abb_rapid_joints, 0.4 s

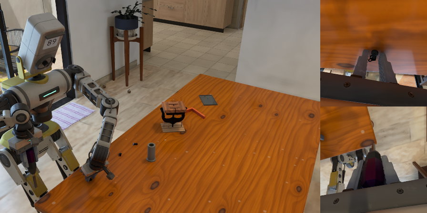R joints 102 78 -81 132 -75 103 58, 303 -291 224, 1 0 -100, -5 -100 0, 32. L joints 75 -9 -96 52 -79 96 48, 380 -64 15, -44 11 -89, -26 -97 0, 22. Torso joints 348. Base. Camera 1190 -887 993, -43 77 -47, 86 50 3
T_ROB_R: MoveAbsJ [101.9,78.5,-81.4,131.8,-74.8,103.2,58.1], vmax, fine, tool0;
T_ROB_R: g_MoveTo 32.3;
T_ROB_L: MoveAbsJ [74.9,-9.3,-96.4,52.3,-79.3,96.3,47.6], vmax, fine, tool0;
T_ROB_L: g_MoveTo 22.0;
Set_torso [348.4];
Set_base [0.0,0.0,0.0];

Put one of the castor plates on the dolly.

T_ROB_R: MoveAbsJ [102.0,78.4,-81.3,131.5,-74.6,103.3,58.0], vmax, fine, tool0;
T_ROB_R: g_MoveTo 22.2;
T_ROB_L: MoveAbsJ [74.7,-9.6,-96.5,51.7,-79.5,96.1,47.3], vmax, fine, tool0;
T_ROB_L: g_MoveTo 0.0;
